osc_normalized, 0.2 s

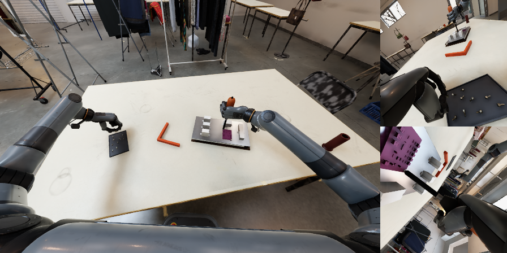R 642 -152 167, 96 25 -11, -26 96 -7, 0, tips 38 57 106, 24 36 71, 6 36 70, -12 32 65. L 548 430 38, -10 -17 -98, -57 82 -8, 0, tips 17 -39 107, 24 -51 109, 6 -44 66, -13 -42 58. Base. Camera 126 3 601, 64 2 -77, 4 -100 0

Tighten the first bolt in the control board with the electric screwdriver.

[0.005, -0.001, -0.007, 0.000, 0.000, 0.000, 1.00, 0.000, 0.000, 0.000, 0.000, 0.000, 0.000, 0.000, 0.000, 0.000, 0.000, 0.000, 0.000, 0.000, 0.000, 0.000, 0.000, 0.000, 0.000, 1.00, 0.000, 0.000, 0.000, 0.000, 0.000, 0.000, 0.000, 0.000, 0.000, 0.000, 0.000, 0.000, 0.000, 0.000, 0.000]
